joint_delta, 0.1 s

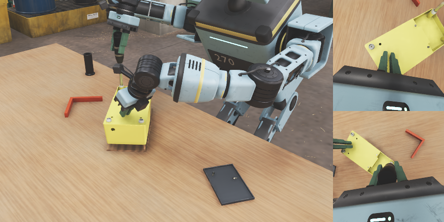R joints 137 52 -75 115 -89 100 -119, 507 -237 263, 35 1 -94, 3 -100 0, 32. L joints 119 10 -77 62 -77 72 -42, 630 -52 134, 0 -56 -83, -100 0 0, 8. Torso joints 311. Base. Camera 1160 668 656, -61 -61 -51, -71 70 0

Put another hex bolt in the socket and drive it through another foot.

R499500500497500500498468 L500499500499501501499501 B500500500
